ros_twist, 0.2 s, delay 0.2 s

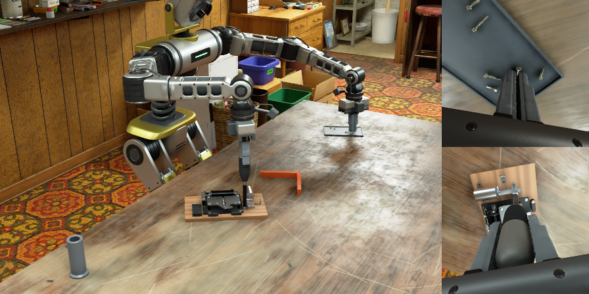R 490 -348 173, 3 2 -100, 64 -76 0, 32. L 529 421 15, 3 -2 -100, 53 85 0, 2. Base. Camera 1278 -1694 853, -50 78 -38, 84 53 -2

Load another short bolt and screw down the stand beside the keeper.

right_twist: {linear: {x: 0.001, y: -0.001, z: -0.011}, angular: {x: 0.00, y: 0.00, z: 0.00}}
right_gripper: {position: 0.000}
left_twist: {linear: {x: 0.000, y: 0.000, z: 0.000}, angular: {x: 0.00, y: 0.00, z: 0.00}}
left_gripper: {position: 0.000}
cmd_vel: {linear: {x: 0.000, y: 0.000}, angular: {z: 0.00}}
